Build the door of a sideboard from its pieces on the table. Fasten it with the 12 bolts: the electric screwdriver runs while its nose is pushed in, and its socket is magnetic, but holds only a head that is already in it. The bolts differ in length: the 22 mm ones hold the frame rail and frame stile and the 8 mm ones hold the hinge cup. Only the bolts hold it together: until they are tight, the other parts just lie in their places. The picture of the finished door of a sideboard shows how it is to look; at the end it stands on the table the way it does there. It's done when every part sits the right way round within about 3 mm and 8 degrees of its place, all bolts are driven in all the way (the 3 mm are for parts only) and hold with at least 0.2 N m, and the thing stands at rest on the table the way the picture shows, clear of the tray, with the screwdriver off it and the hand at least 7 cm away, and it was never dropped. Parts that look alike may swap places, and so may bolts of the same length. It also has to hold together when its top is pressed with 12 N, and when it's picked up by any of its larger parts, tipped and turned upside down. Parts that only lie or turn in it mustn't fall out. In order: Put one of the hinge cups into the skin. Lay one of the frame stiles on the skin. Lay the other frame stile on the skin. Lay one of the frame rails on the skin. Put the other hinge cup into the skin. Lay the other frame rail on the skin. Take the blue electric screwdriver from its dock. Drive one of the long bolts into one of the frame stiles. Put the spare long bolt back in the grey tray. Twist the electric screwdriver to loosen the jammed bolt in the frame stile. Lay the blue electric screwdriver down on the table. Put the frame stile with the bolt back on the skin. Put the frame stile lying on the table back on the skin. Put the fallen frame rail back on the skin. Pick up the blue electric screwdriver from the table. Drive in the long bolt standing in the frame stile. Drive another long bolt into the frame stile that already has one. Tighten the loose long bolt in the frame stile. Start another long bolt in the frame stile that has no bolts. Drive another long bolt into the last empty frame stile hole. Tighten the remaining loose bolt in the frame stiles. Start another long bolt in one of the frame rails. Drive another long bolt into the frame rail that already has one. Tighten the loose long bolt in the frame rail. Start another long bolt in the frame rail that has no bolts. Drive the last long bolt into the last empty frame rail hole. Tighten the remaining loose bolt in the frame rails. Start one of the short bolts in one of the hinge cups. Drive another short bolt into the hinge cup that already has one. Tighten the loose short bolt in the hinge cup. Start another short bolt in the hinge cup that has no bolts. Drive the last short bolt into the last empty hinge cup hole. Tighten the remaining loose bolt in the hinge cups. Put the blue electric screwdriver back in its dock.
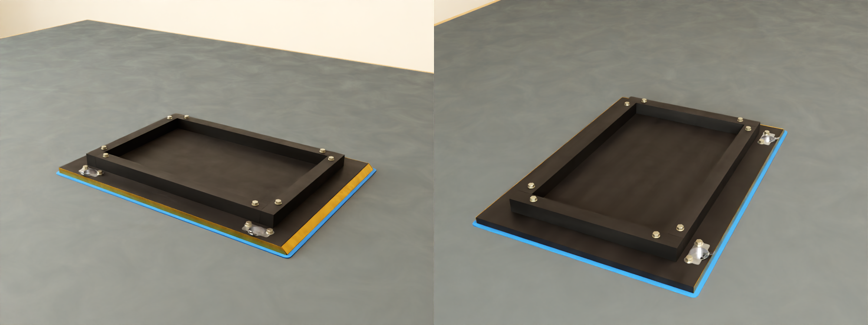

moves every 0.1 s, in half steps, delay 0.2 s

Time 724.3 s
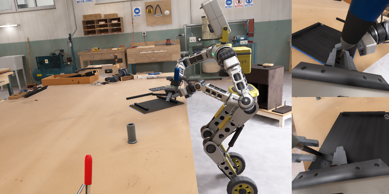C515 R530621678454558433417500556000e574572782 L542611673433543560568504574026e636609602

L497506497494560500500
L497506497494560502500e429468479
L500506500494562502500
L503504503496564501500
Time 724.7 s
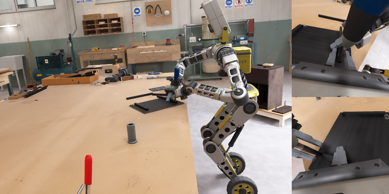C515 R530621678454558433417500556000e574572782 L542612673457545578589506546026e619593584

L503500500496564501500
L504502499496564501500
L504502499496564501500
L503502500493564501500
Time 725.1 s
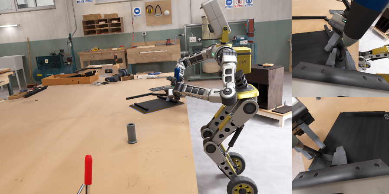C515 R530621678454558433417500556000e574572782 L542613673499548587600509496026e604594587

L503502497493564501500
L503502497493564501500
L503502497494558500500e425476551
L500502497496536501500
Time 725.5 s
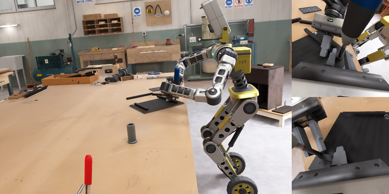C515 R530621678454558433417500556000e574572782 L543613673534551579589509456026e586594598

hold
hold
hold
hold
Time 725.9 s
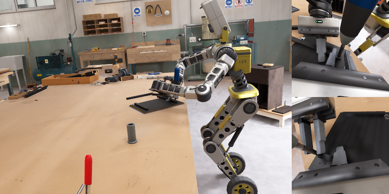C515 R530621678454558433417500556000e574572782 L544612672557554562569508428026e576591605

hold
hold
hold
hold
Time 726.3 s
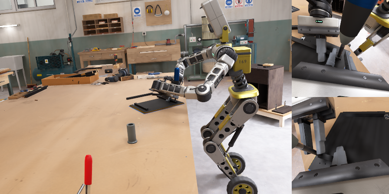C515 R530621678454558433417500556000e574572782 L544613672557554562570508429026e576591605

hold
hold
hold
hold
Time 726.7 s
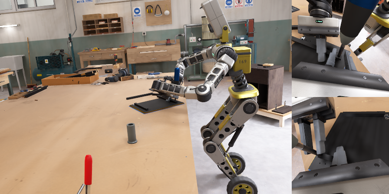C515 R530621678454558433417500556000e574572782 L544613672557554562570508429026e576591605

L497502500500500500492
L498504501e498492494
L498504501498500501500
L498504501497500503500e496488490
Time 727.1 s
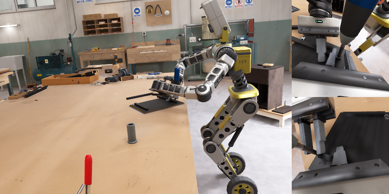C515 R530621678454558433417500556000e574572782 L544613672557554562570508429026e576591605

hold
L497502500500500500482
hold
L498502501499500498500
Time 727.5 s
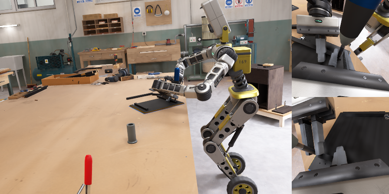C515 R530621678454558432417500556000e574572782 L544613672556556561570508429018e575589603

L498502501499488498500
L496500501499464498500
L496500501502444499500
L494498502502438499500
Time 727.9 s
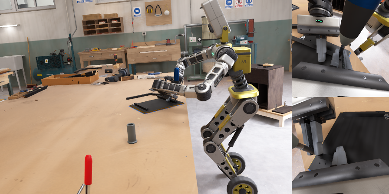C515 R530621678454558432417500556000e574572782 L544613673554557562572508431010e576589602

L493498504500438497500
L493498504500438497500
L491498502502438499500
L490498504500434500500
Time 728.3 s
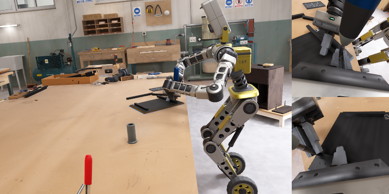C515 R529621678454558433417499556000e574572782 L544613673526557578592508463010e591587589

L490498504500438500500
L489498502503442500500
L490498501503448500500
L490496501502452499500
